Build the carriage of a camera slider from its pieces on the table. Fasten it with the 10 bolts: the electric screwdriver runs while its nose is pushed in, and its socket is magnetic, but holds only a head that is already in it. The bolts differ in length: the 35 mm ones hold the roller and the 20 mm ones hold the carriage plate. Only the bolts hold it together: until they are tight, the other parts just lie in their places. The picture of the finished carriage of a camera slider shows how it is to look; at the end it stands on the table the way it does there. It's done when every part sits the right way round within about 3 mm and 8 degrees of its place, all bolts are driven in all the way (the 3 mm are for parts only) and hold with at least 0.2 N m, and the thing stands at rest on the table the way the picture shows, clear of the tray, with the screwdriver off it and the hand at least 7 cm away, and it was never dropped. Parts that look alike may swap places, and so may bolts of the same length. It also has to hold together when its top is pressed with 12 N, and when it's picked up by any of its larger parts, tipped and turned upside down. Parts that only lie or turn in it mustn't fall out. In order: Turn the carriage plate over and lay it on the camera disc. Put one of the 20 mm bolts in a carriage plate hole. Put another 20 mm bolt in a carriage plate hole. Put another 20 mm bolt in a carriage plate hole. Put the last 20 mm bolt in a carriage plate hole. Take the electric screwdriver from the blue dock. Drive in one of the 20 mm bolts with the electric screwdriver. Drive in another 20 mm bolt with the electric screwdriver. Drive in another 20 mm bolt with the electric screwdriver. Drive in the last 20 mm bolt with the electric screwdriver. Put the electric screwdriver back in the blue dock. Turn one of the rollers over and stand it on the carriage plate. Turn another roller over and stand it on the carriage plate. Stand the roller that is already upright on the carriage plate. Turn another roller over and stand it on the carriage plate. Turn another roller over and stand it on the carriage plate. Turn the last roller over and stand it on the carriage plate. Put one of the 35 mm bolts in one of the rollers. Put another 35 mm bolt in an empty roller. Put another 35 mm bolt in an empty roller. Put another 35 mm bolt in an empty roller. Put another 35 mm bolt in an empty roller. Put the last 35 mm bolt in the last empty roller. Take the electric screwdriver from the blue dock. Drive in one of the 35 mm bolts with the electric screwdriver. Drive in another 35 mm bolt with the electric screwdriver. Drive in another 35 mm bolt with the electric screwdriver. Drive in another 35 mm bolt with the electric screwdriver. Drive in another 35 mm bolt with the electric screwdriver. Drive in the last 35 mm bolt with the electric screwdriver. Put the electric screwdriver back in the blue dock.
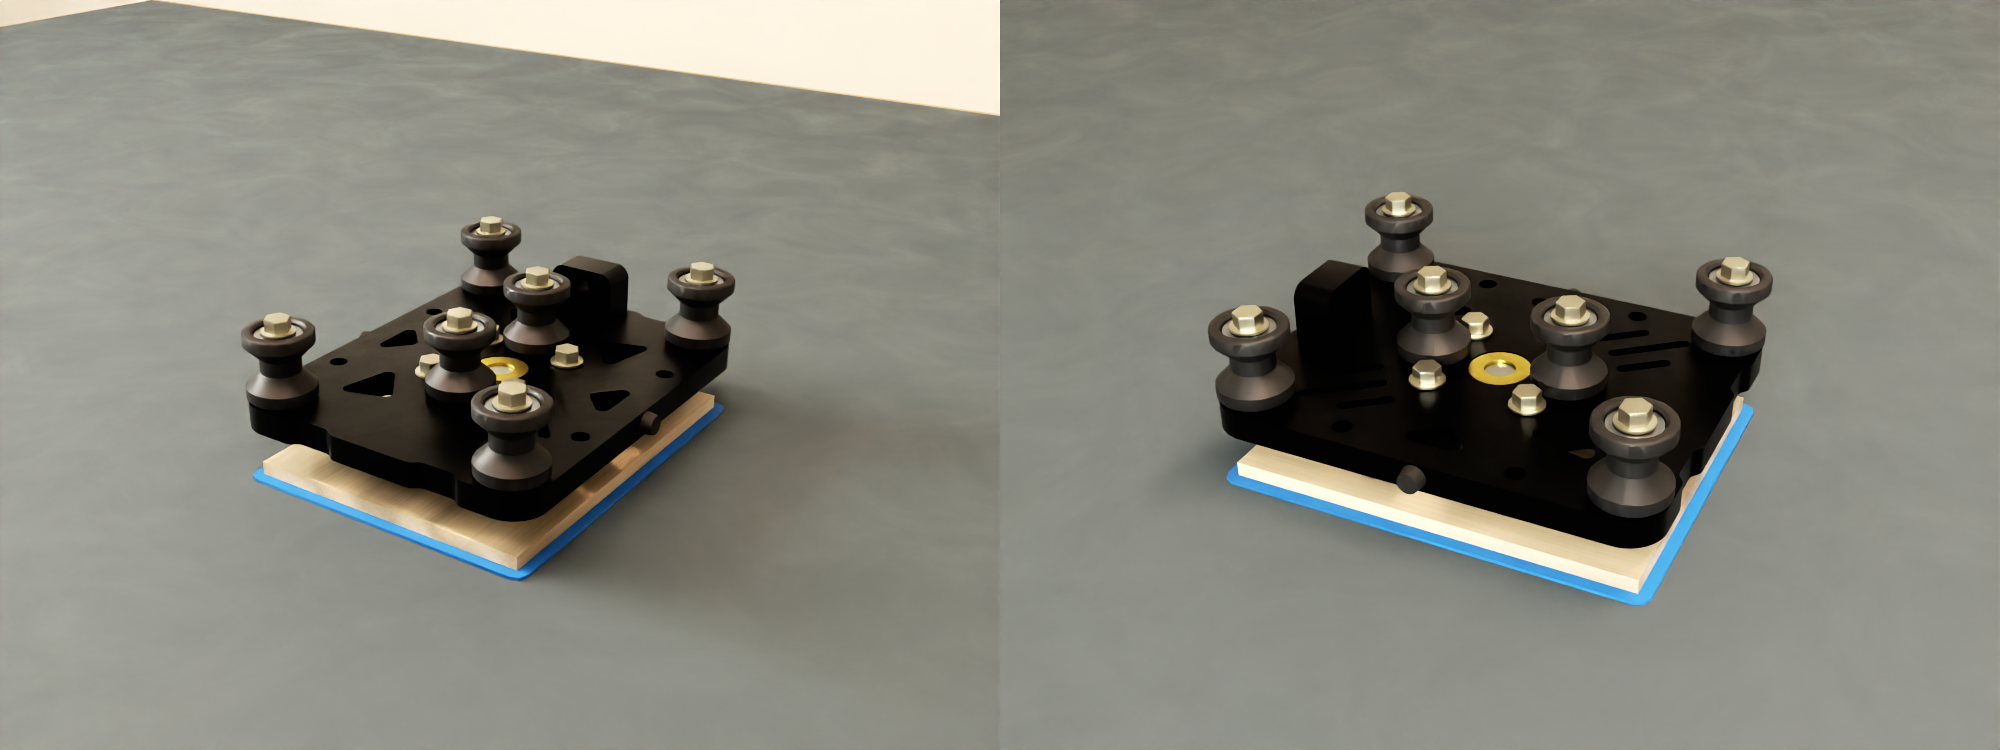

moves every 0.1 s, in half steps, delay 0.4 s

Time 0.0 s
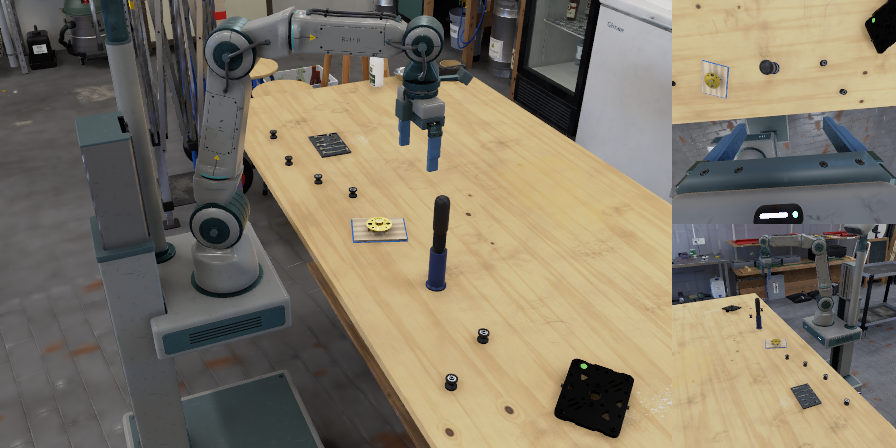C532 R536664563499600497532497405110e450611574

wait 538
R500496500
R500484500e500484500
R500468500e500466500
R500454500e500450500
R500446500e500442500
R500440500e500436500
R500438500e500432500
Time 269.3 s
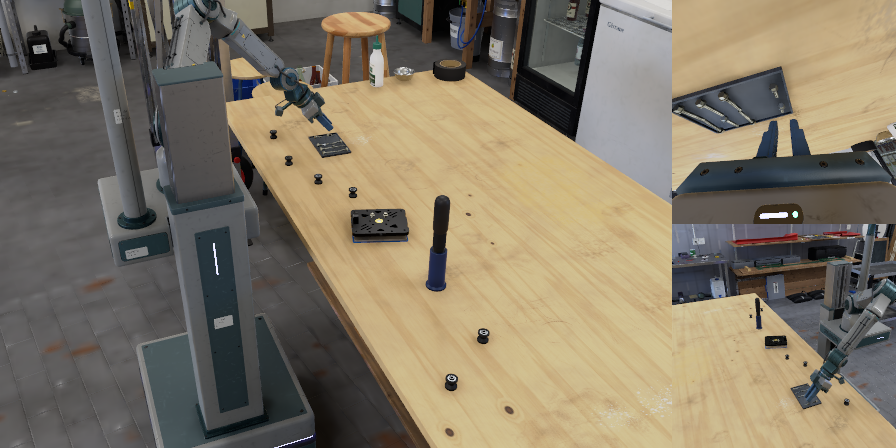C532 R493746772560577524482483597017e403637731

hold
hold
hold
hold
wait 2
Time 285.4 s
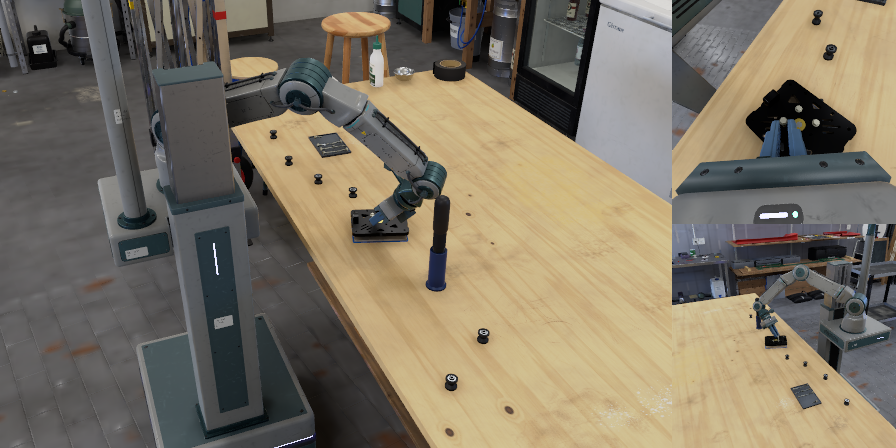C532 R518743628454575547570499572011e481644608

hold
R502500498
R502500500
R502500502
hold
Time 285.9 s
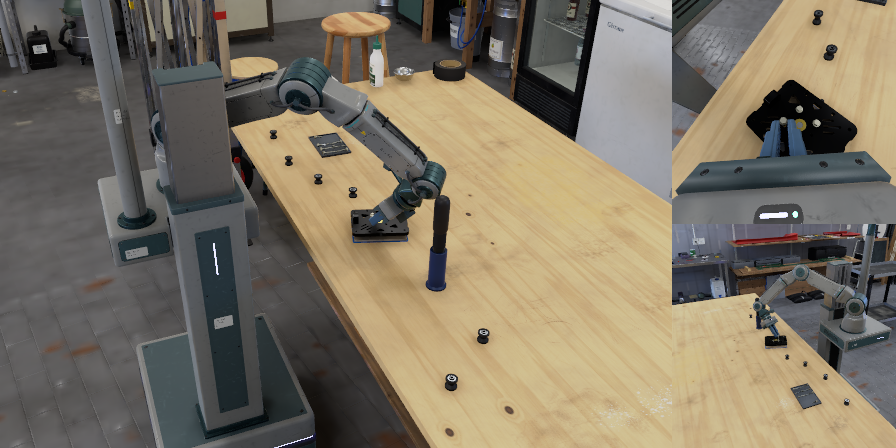C532 R518743628454575547570499572011e481644608

R500502502
R498502502
R498500500
hold
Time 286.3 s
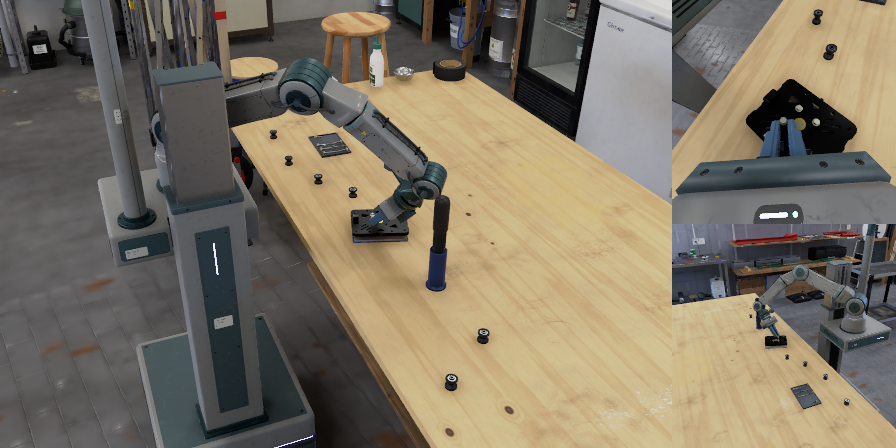C532 R518743628454575547570499572011e481644608

hold
hold
hold
hold
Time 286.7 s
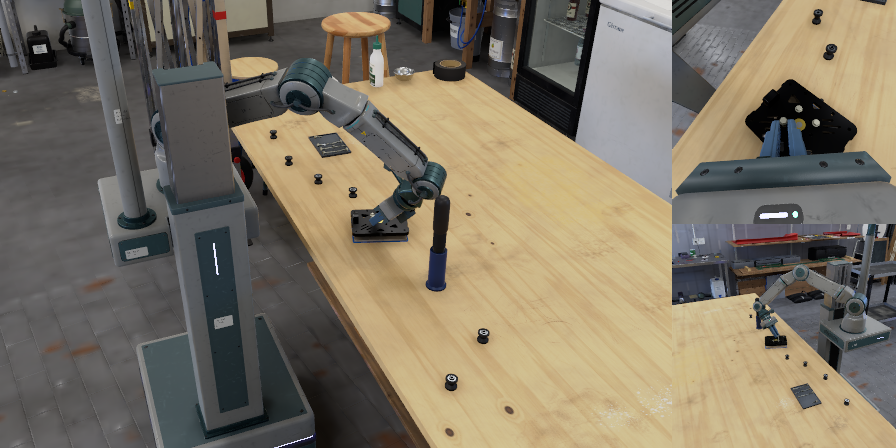C532 R518744628454575547570499572011e481644608

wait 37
R500498500
hold
hold
R500502500
hold
hold
R498500502
hold
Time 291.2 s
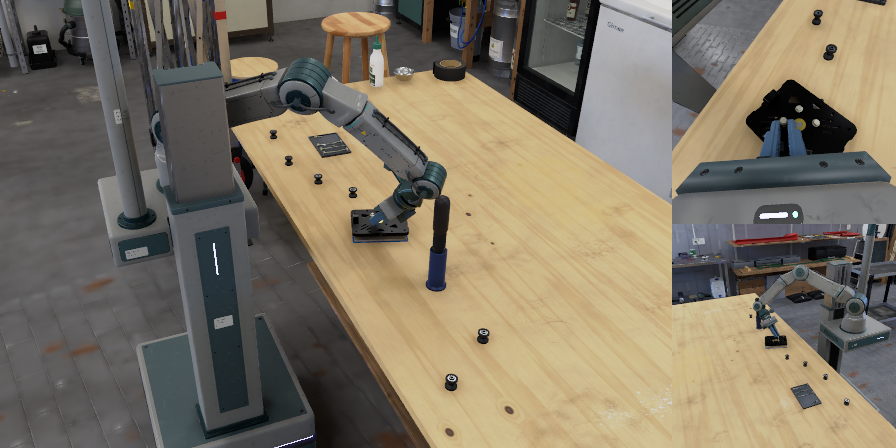C532 R518743628454575547570499572011e481644608

hold
hold
R500500500
R502500498
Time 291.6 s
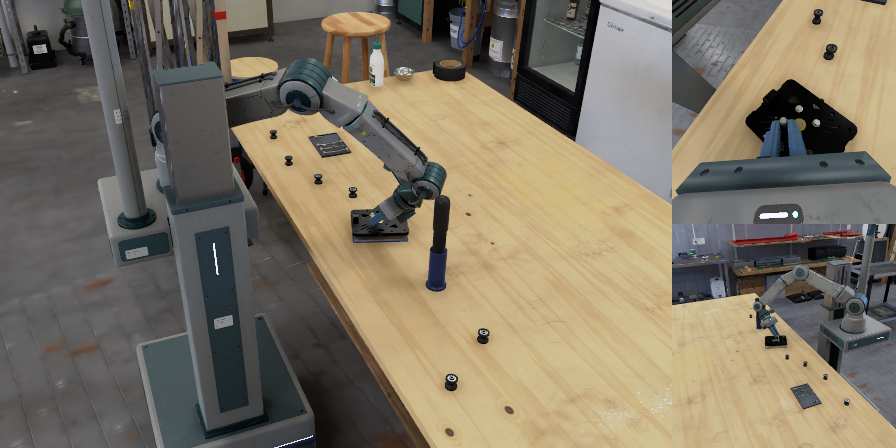C532 R518744629454576547570499572011e481644608

hold
R502502498
R500500498
hold
R498502500
hold
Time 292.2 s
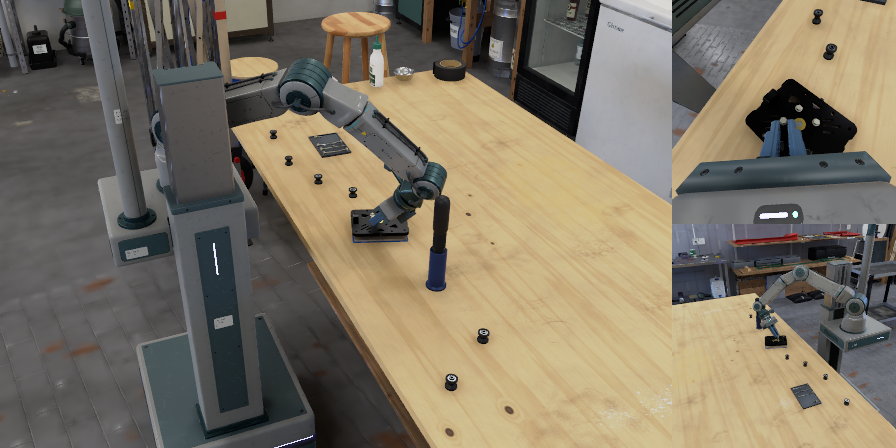C532 R518744628454575547570499572011e481645608

R498500500
hold
R500498500
hold
hold
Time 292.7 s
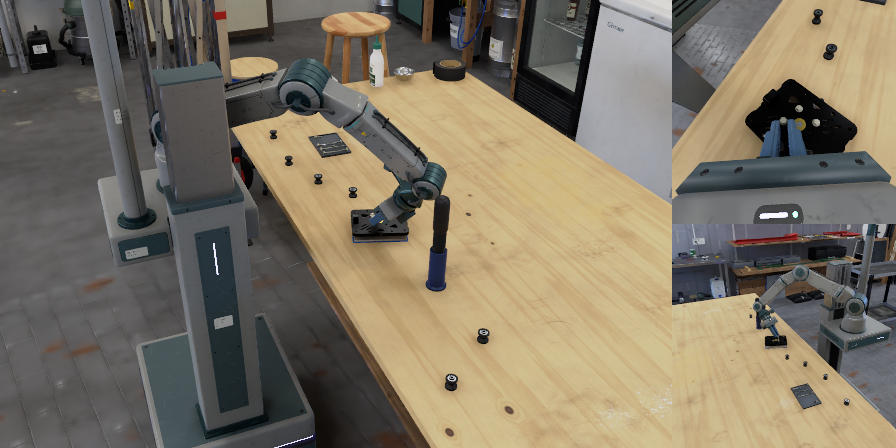C532 R518744628454575547570498571011e481645608

hold
Re505496514
hold
hold
hold
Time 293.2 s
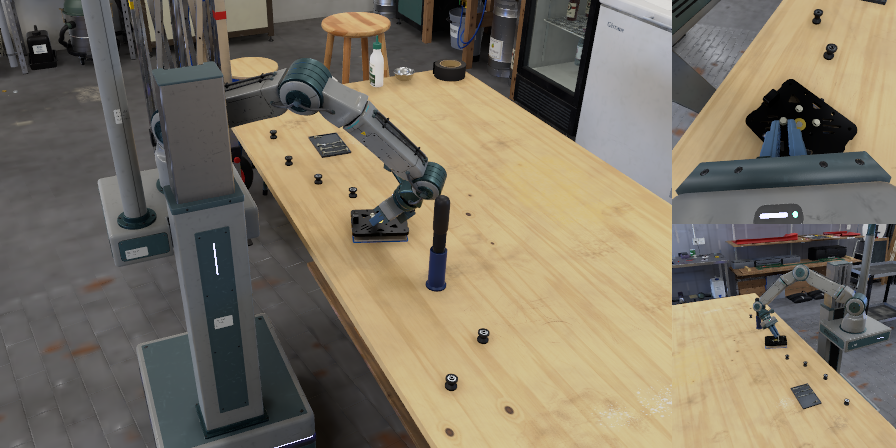C532 R518744628454575547570499572011e481644608

hold
hold
hold
hold
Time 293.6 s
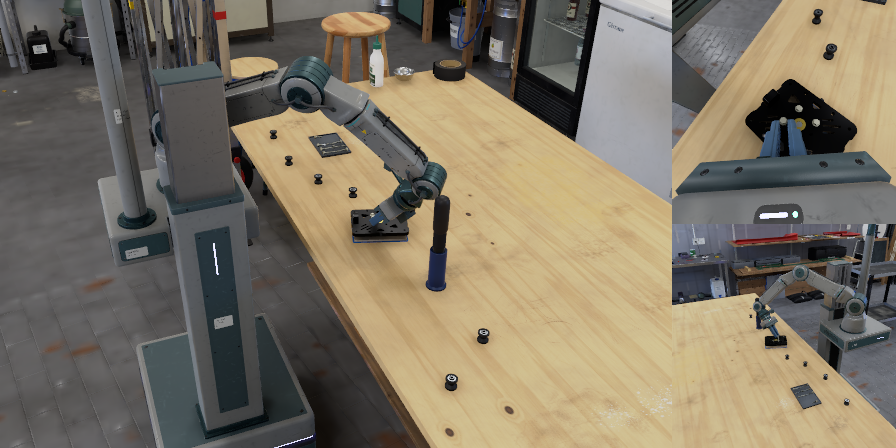C532 R518744628454575547570499572011e482644610

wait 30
R498498500
R498498502
hold
R500502500
R500502500
hold
R498500502
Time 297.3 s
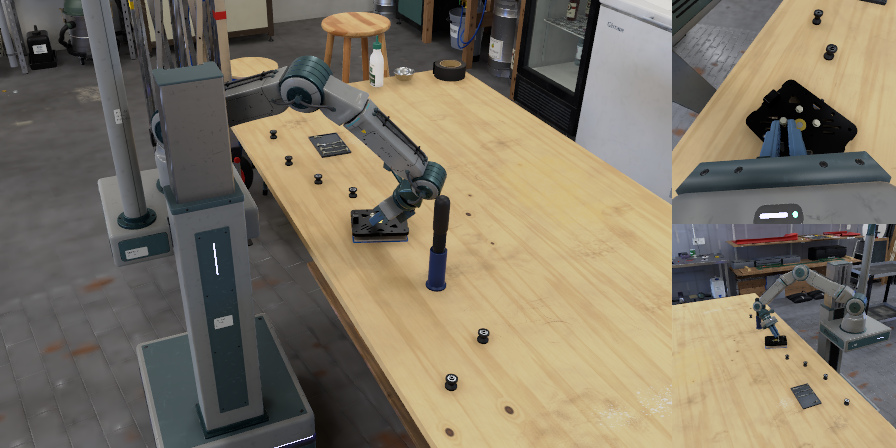C532 R518743628454576547570499572011e482644610

hold
R498500500
hold
R500502498
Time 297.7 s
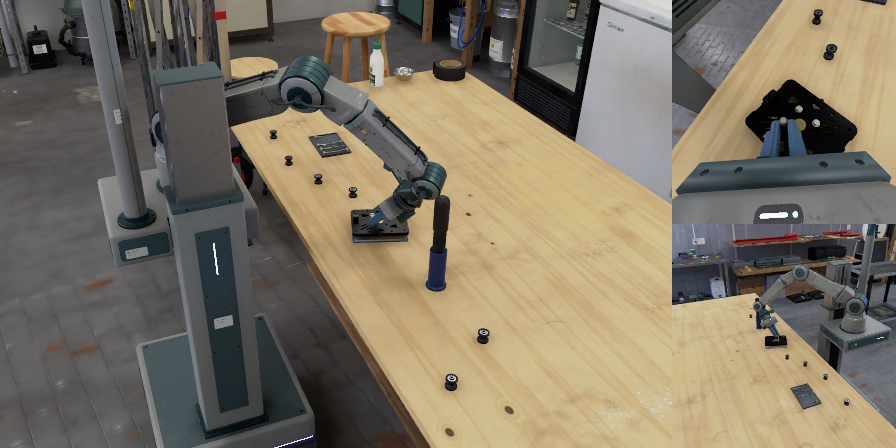C532 R518744628454575547570499572011e482644610

R502502498
hold
R502500500
hold
R502500502
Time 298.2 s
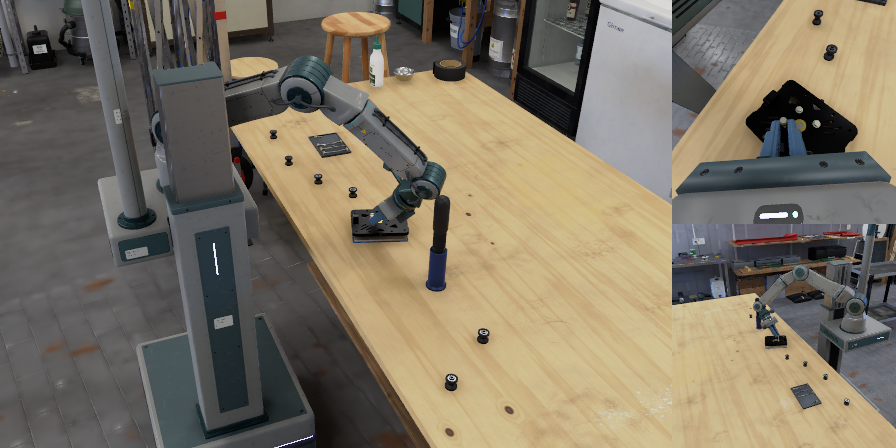C532 R518744629454575547570499572011e482644610

R500500502
R498500502
R498500500
hold
hold
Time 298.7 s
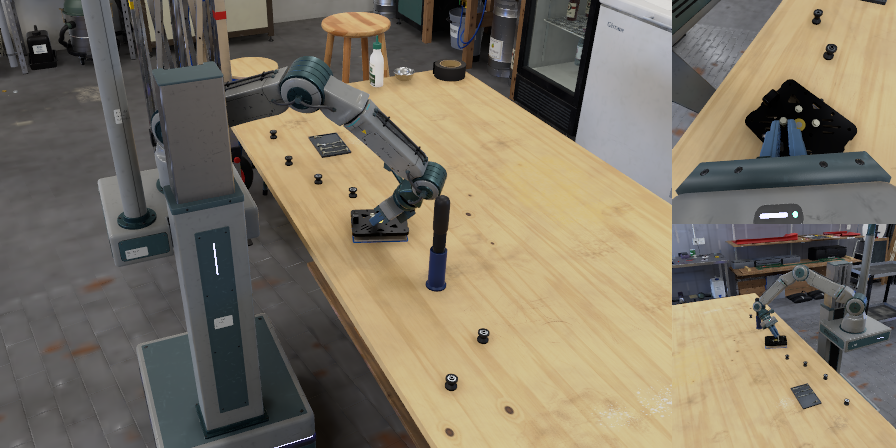C532 R518744629454575547570499572011e482644610

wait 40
R500498500
hold
R500500500
hold
hold
R498500500
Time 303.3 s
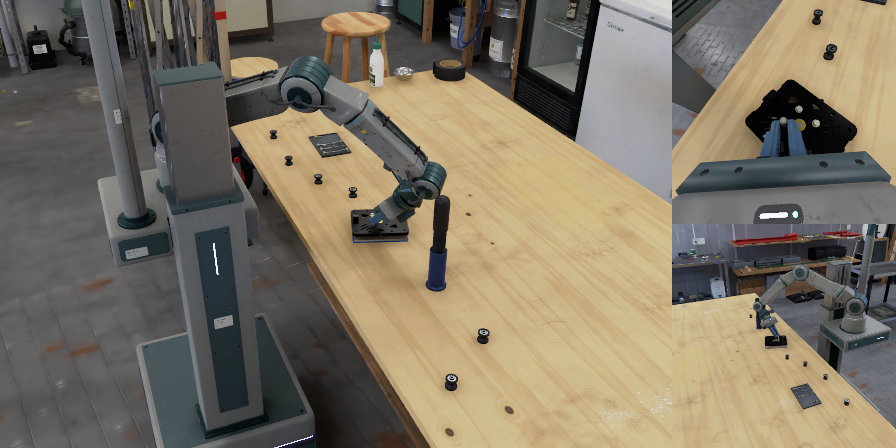C532 R518744629454575547570499572011e482644610

R496500502
hold
R498502502
R502502500
hold
R504500498
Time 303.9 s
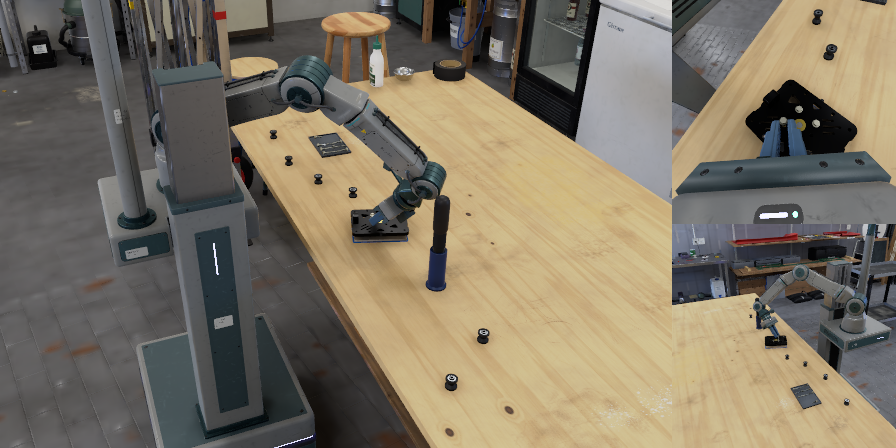C532 R518744629454576547570499572011e482643610

hold
R502500498
R502500498
hold
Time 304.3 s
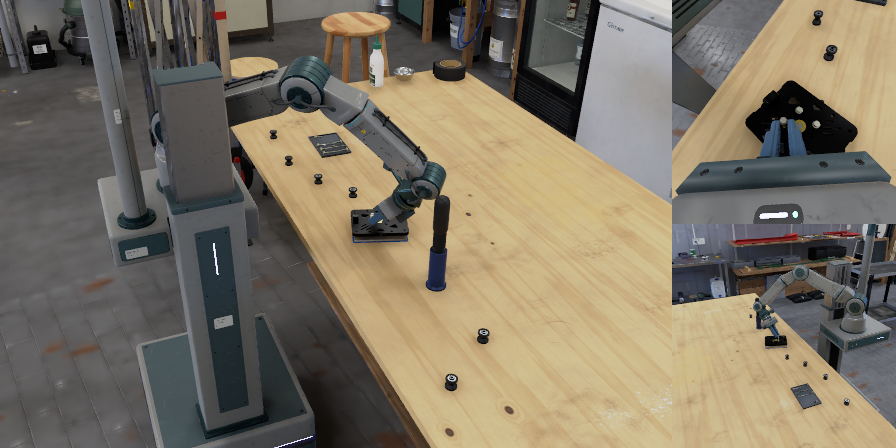C532 R518744629454575547570499572011e482644610

hold
R500502498
hold
R498500500
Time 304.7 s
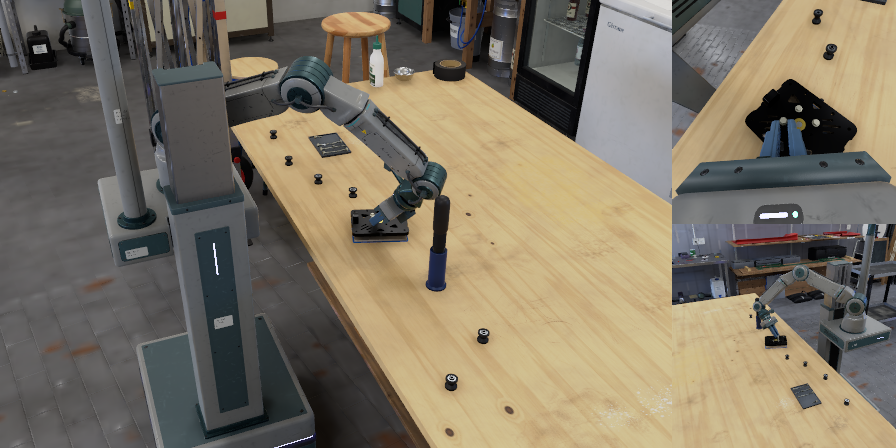C532 R518744628454575547570499572011e482644610

R496500502
hold
R496500502
hold
R500502500
hold
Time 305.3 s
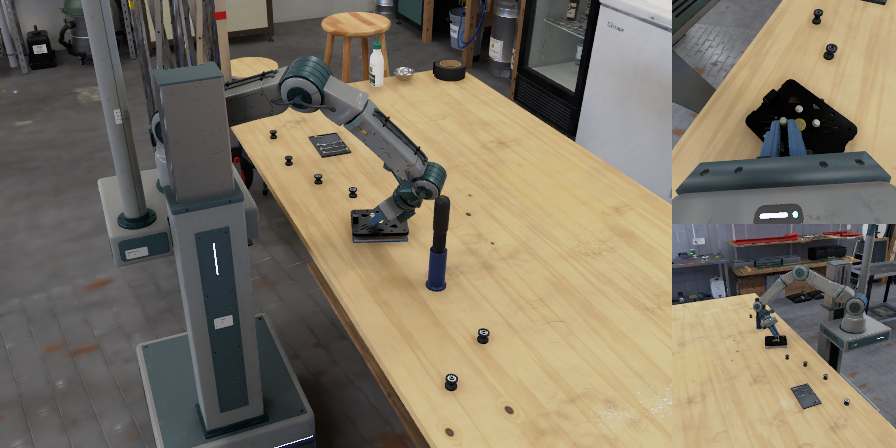C532 R518744628454576547570499571011e482644610

hold
hold
hold
hold
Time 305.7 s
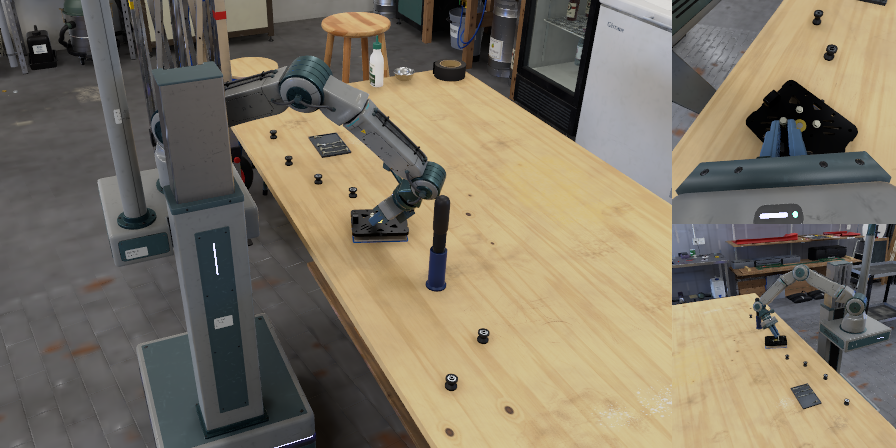C532 R518744629454575547570499572011e482644610

Re503498510
hold
hold
hold
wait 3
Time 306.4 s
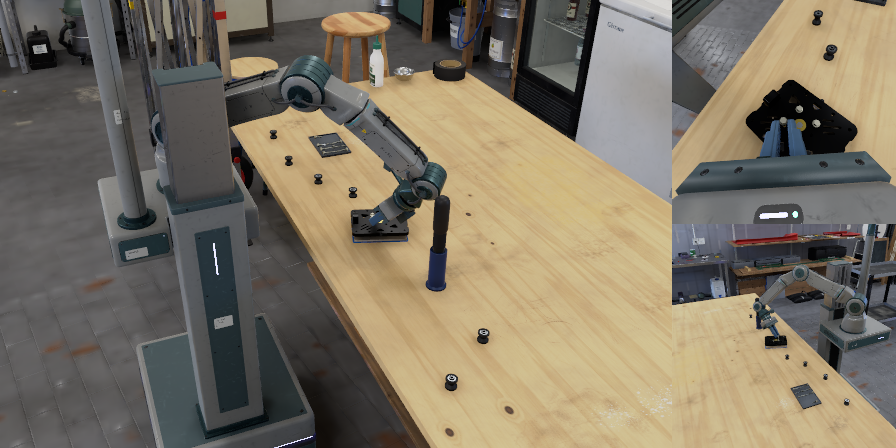C532 R518744628454575547570499572011e482644611

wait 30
R500496500
hold
hold
R500502500
hold
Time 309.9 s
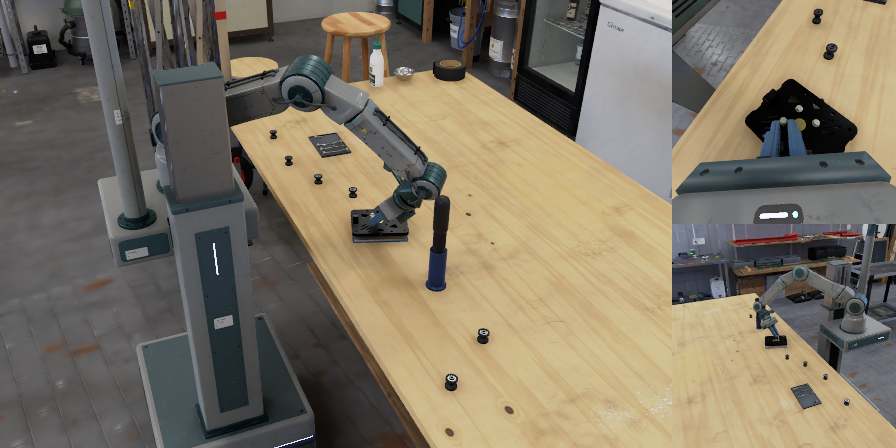C532 R518744628454576547570499572011e482644611

hold
R498500502
hold
hold
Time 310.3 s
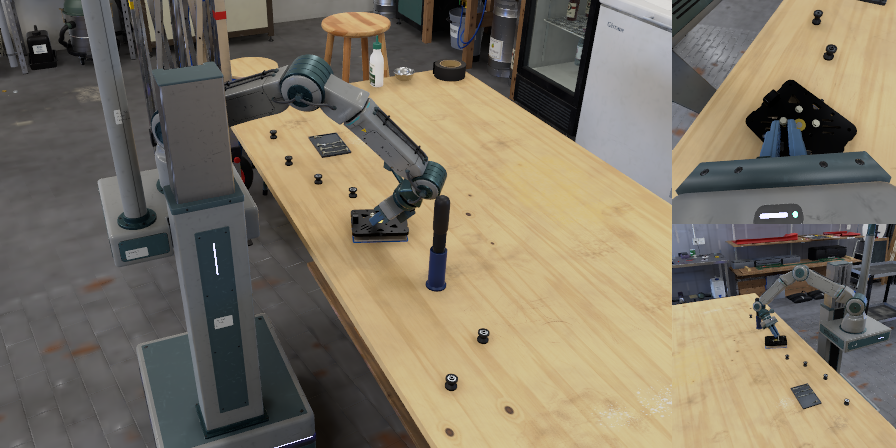C532 R518743628454575547570499572011e482644611

R498502500
hold
R500500498
R502500498
hold
R502502500
R500502502
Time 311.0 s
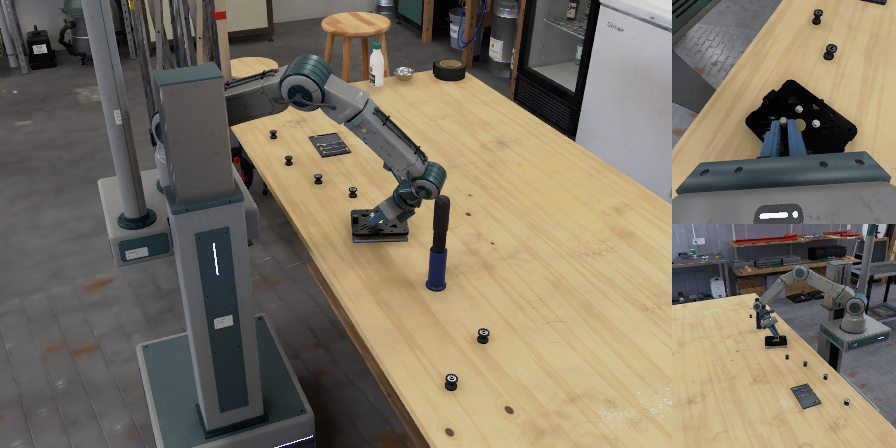C532 R518744629454576547570499572011e482643611

R500500502
R498498502
hold
R498502500
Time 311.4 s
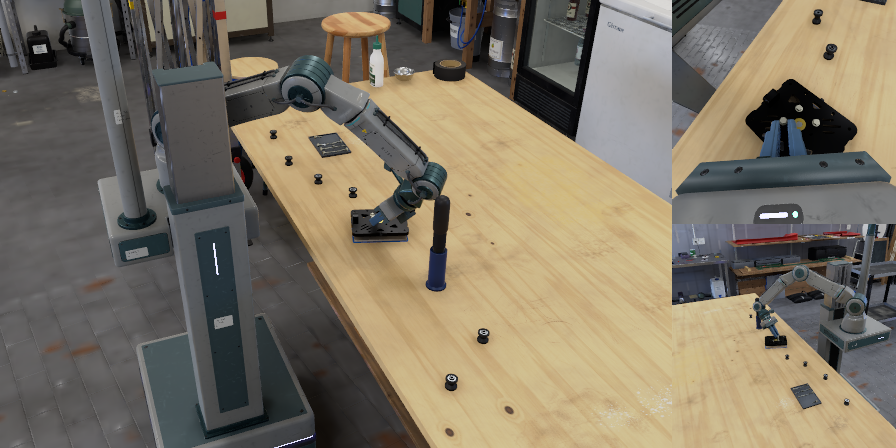C532 R518744628454575547570499572011e482644611

hold
hold
hold
hold
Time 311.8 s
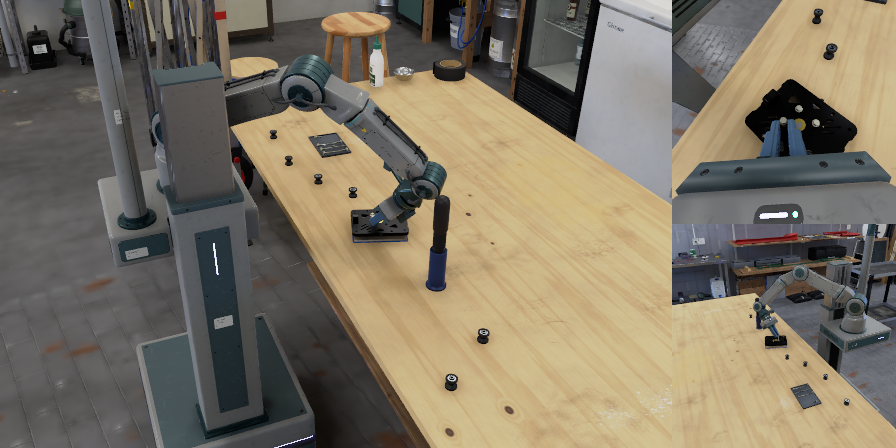C532 R518744629454576546570499572011e482644611

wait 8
R500502500
hold
R500504500
hold
R500502500
hold
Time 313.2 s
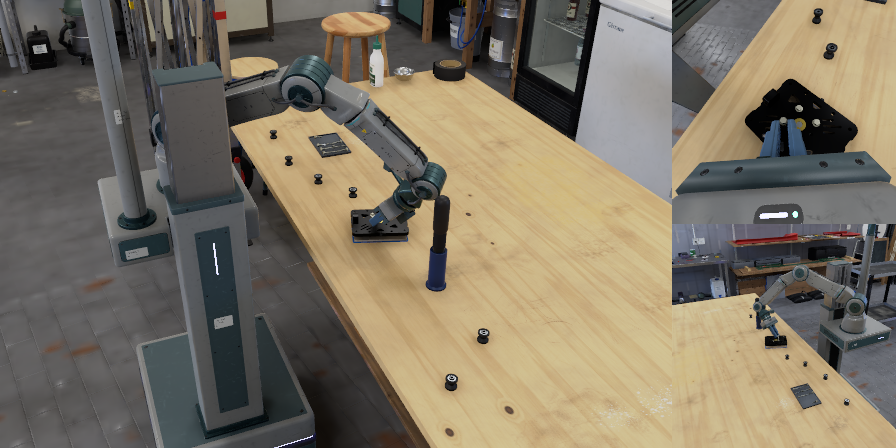C532 R518744628454576547570499572011e482644611

hold
hold
hold
hold
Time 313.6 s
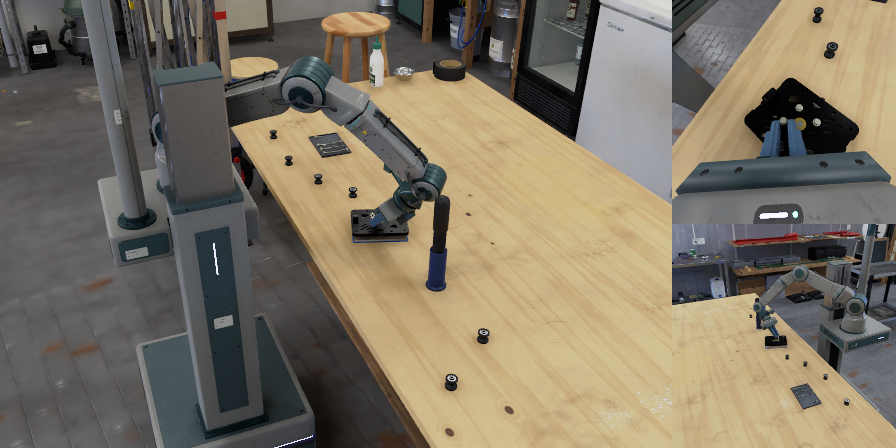C532 R518745628454575547570499572011e482644611

R500500500500500500515
R500500500500500500506
hold
hold
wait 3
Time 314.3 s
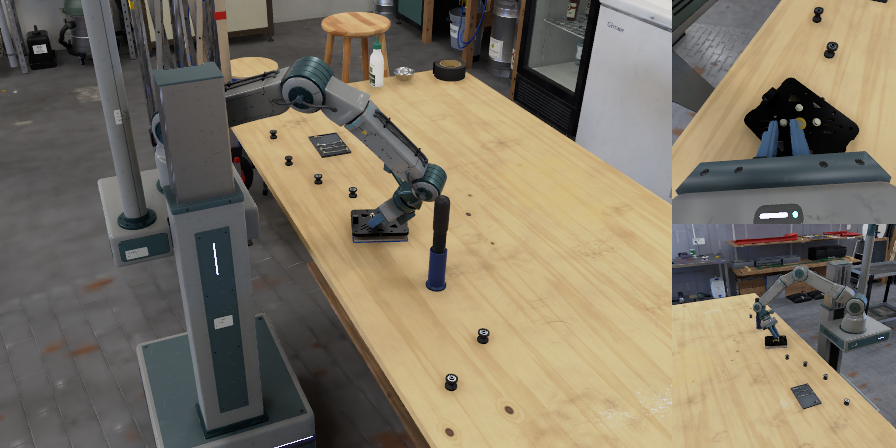C532 R518745628454575547570499572017e482644611

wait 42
R498498500
R500492500
R498484504
R497476512498498496500
R493472524498496492500
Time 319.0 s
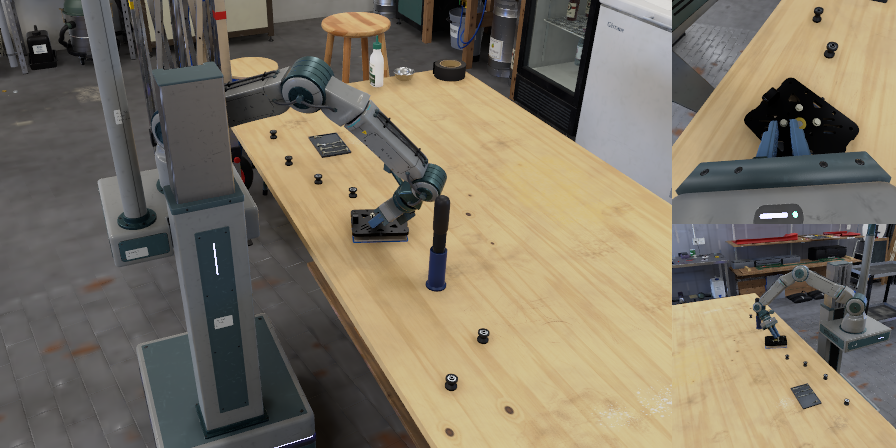C532 R518745628454575547570499572017e482644611

R488470543497494486500
R483474561495492478500
R478480579494488472500
R475484590494486468500
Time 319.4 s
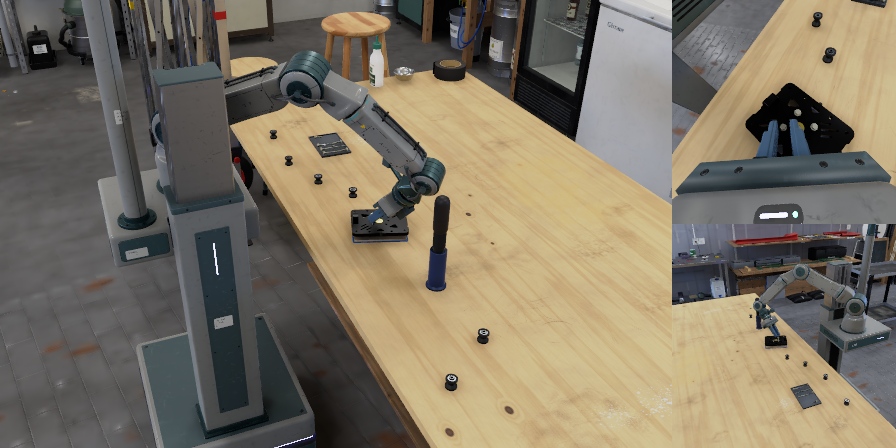C532 R517741630455577546569498572017e481642612

R473488594494486468500
R473488596492488466500
R473492596492488466500
R473494596494488466500
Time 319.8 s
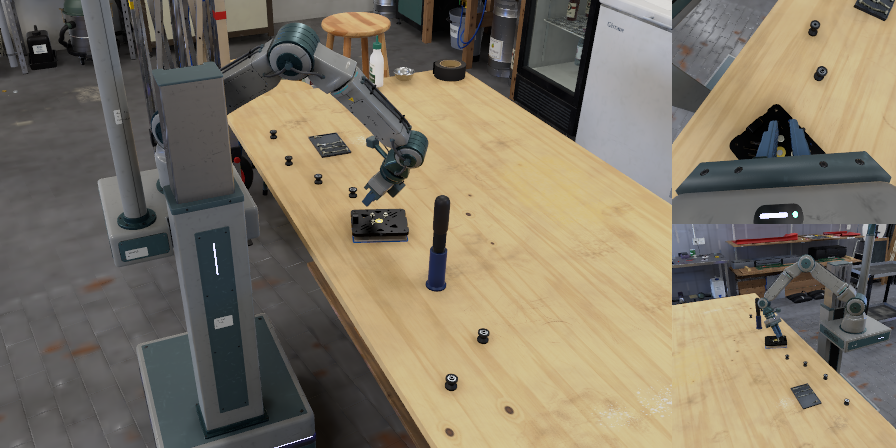C532 R514737644465585540563490577017e476628618

R473496596494486466500
R473496598494486466500
R473498600494486466500
R473498598492488466500
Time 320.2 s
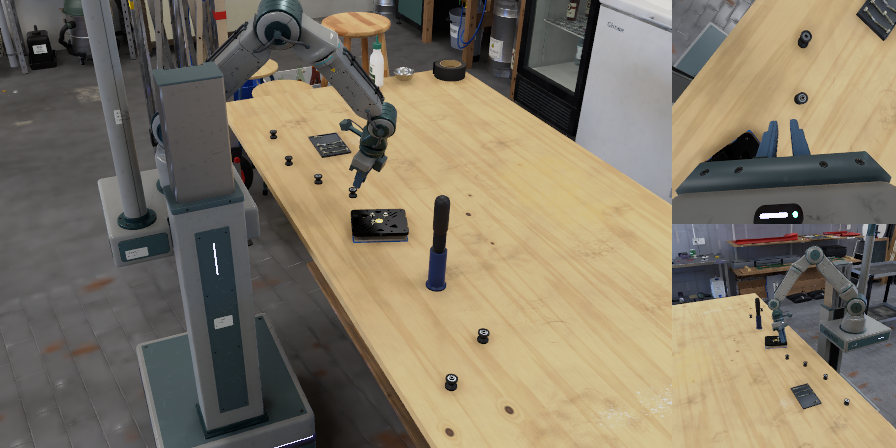C532 R509735663483593533552480583017e467615629

R473498598492488466500
R473500596494486468500
R477502585494488472500
R478502575494490472500
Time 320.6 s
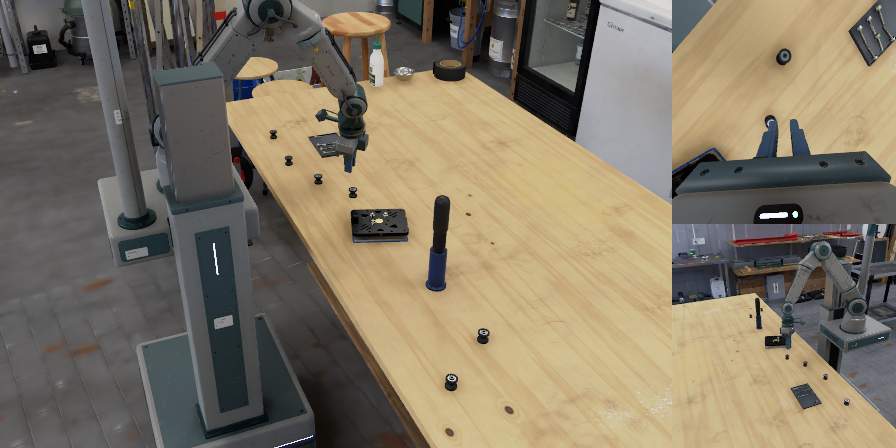C532 R504735683503596528537473589017e461607641

R480502573495490474500
R480504569495490476500
R482504567495490476500
R480504569495490476500
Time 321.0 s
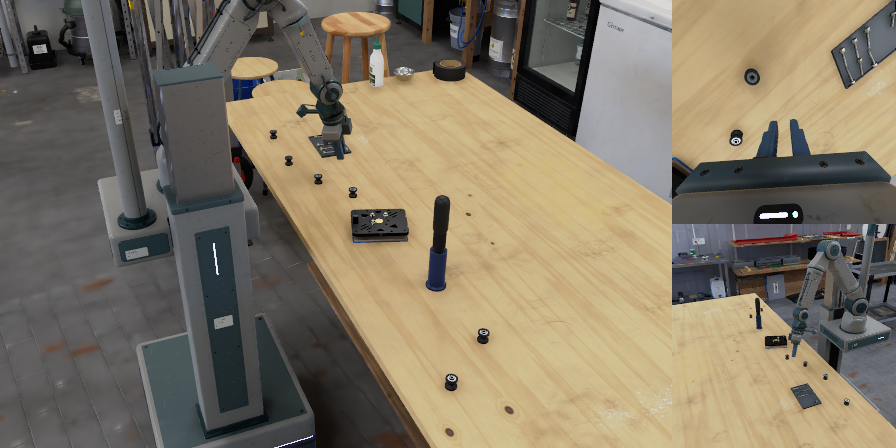C532 R500736700520595525524471592017e454603659

R478504569495490476500
R480504571495490474500
R478506577494490472500
R477508583494488470500
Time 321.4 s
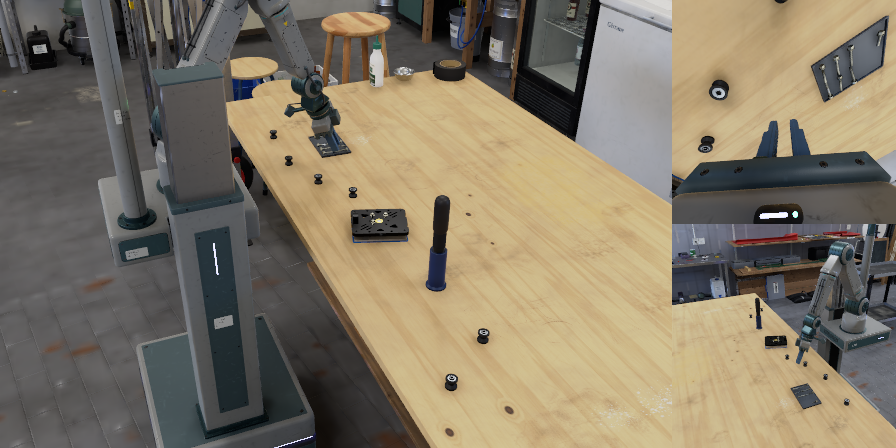C532 R496736717536590524511471595017e443603680

R475510590494488468500
R473512596492488466500
R471514600492486464500
R472516602492486464500
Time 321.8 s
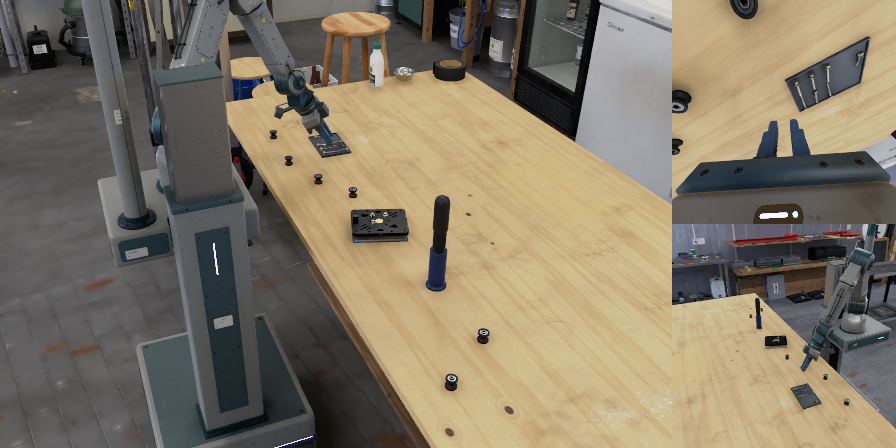C532 R492737730548584524500473596017e426608702

R475520592494488468500
R476526581494488472500
R481528559497490478500
R486528541497494484500
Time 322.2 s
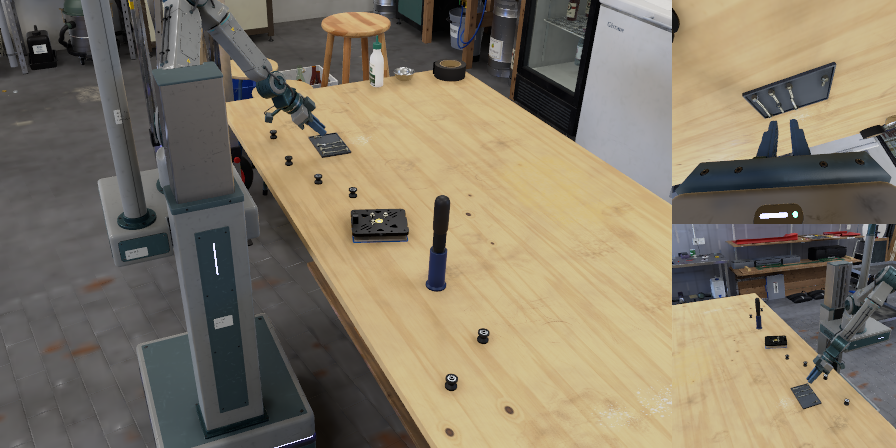C532 R488739749564572525486479597017e399624722

R493524522
R498518508500498496500
R500510502
R500506498500500500500
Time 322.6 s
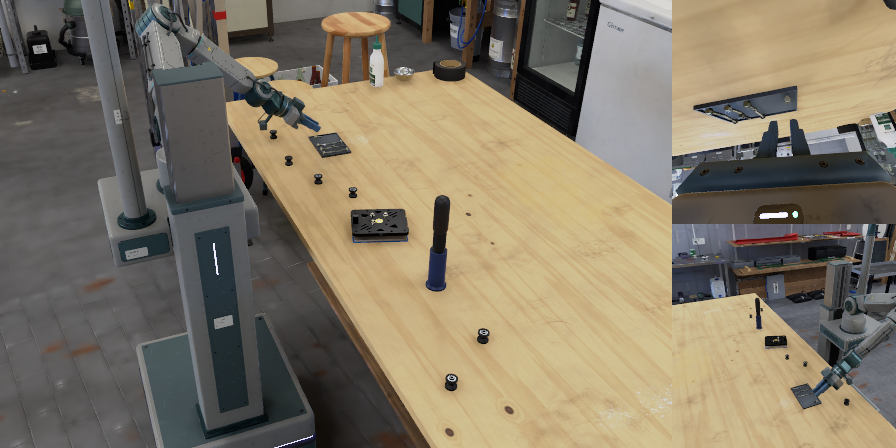C532 R483744767576558529474487596017e376648732

hold
hold
hold
hold
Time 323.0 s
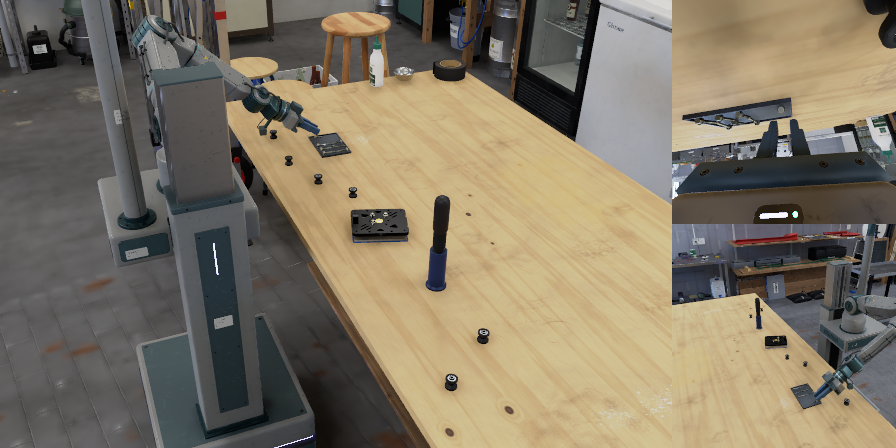C532 R483747769577556529472488595017e372656733

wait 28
R500502500
R500504500
R500510500e506502504
R500512500500498500500
R500514500
R502512498
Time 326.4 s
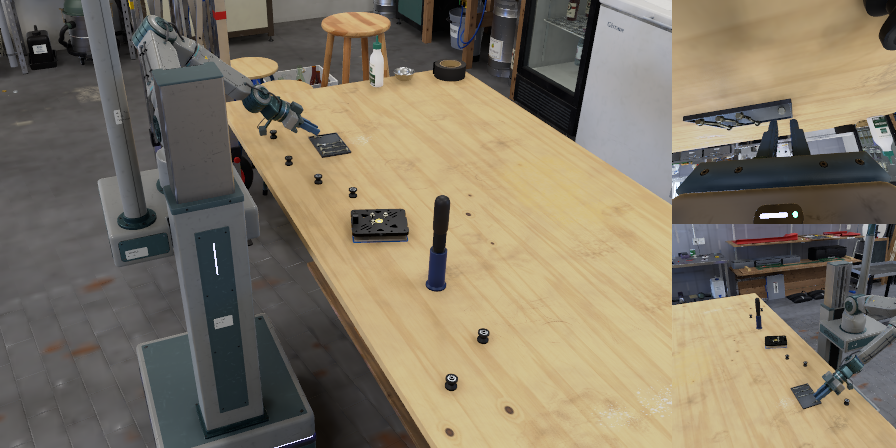C532 R483748769577557529473488596017e372656733

R502510500
R502506500
hold
hold
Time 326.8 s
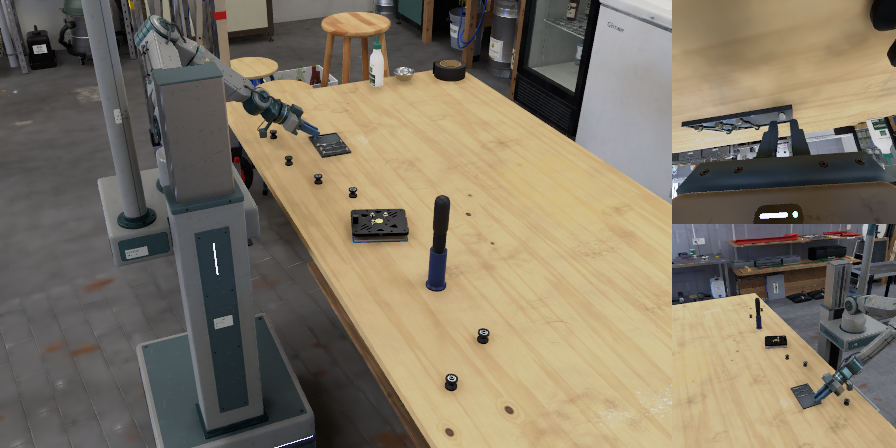C532 R483750769577557530472489595017e373657734

R500500500500500500483
hold
hold
hold
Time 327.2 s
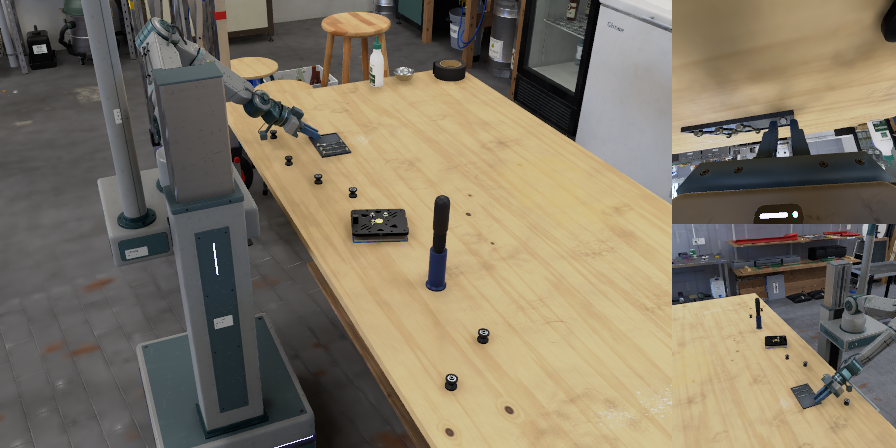C532 R483751769577557530472489595017e373658735

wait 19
R500494500
R500488500
R502480494500500502500
R503472486500502504500
R510466469500504508500
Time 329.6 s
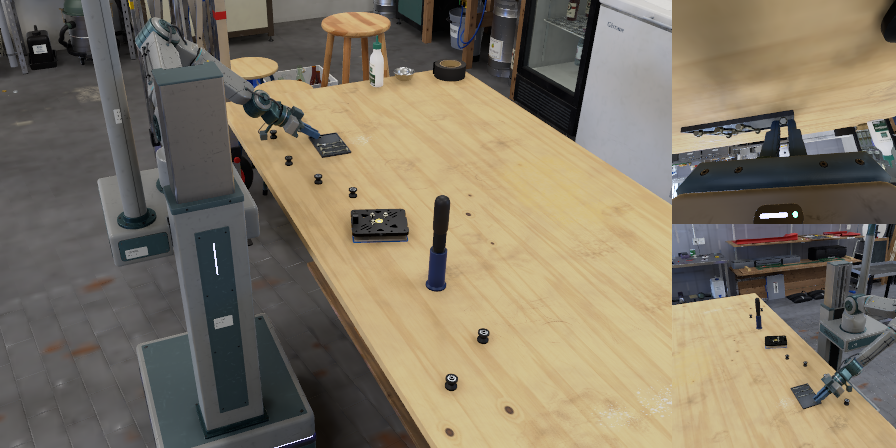C532 R483751769577557530472489595011e373658735

R517464451501506514500
R524468429501508522500
R531472414501510526500
R533476406502510528500
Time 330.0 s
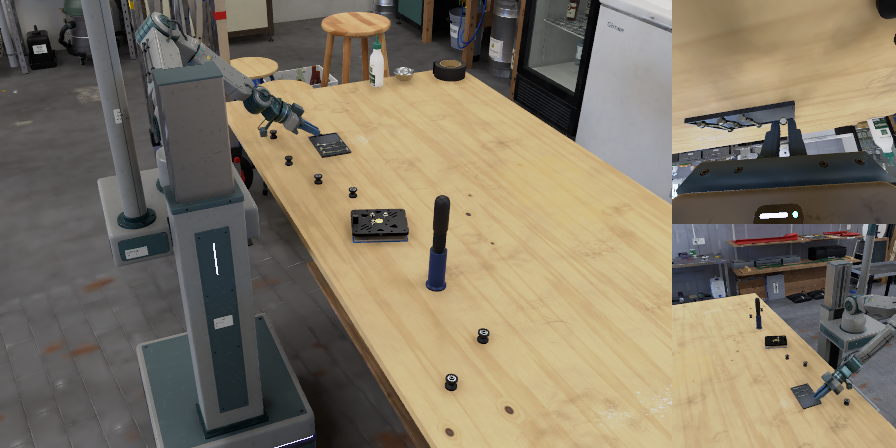C532 R483748767576558529472488595011e375653734

R535478402500512530500
R535482400502512530500
R535486400502512530500
R533488402502512530500
